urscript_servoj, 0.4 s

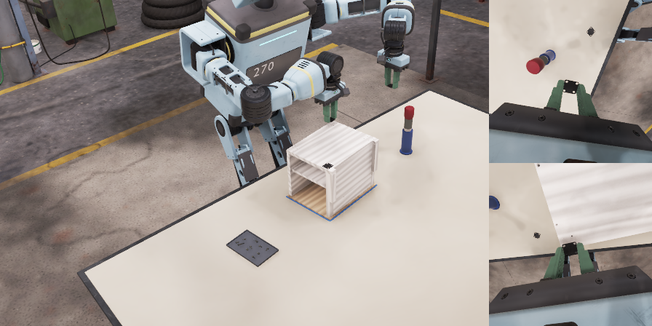R joints 97 10 -84 105 -98 97 88, 373 28 228, 0 0 -100, 11 -99 0, 26. L joints 114 65 -96 121 -87 89 -35, 400 310 262, -1 1 -100, -100 0 1, 26. Torso joints 476. Base. Camera 1653 -1160 1272, -69 44 -57, 59 80 -10
servoj([1.6985, 0.1694, -1.4638, 1.8310, -1.7144, 1.6900, 1.5317]) # right
rq_move(195) # right
servoj([1.9978, 1.1424, -1.6817, 2.1054, -1.5216, 1.5550, -0.6122]) # left
rq_move(195) # left
set_torso([0.476])
set_base([0.000, 0.000, 0.0000])

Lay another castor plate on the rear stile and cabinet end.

servoj([1.6924, 0.1621, -1.4711, 1.7916, -1.7280, 1.6782, 1.4999]) # right
rq_move(204) # right
rq_move(207) # left
